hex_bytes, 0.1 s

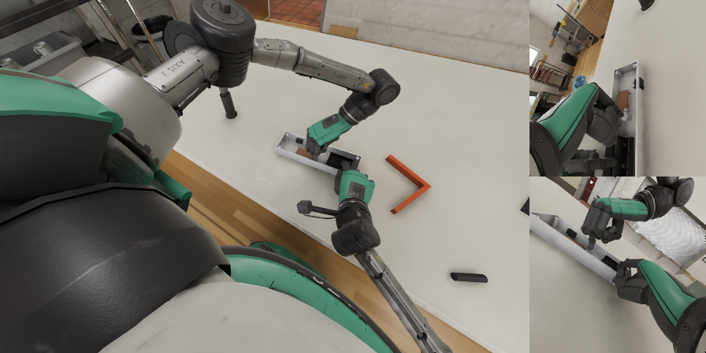R 182 483 230, 11 90 41, 38 -42 82, 0, tips 33 78 95, 29 110 121, 5 40 64, -10 38 58, -22 37 55. L 124 456 334, 2 99 -13, 100 -2 4, 0, tips 21 -44 80, 17 -50 125, 6 -44 74, -10 -40 66, -22 -39 59. Base. Head 35 54. Camera 492, -8 87 48, 100 9 0

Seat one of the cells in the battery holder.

8007F7802800800800FFF800800800800800800800800800800800800800800800800800800800800800FFF800800800800800800800800800800800800800800800800800800800800
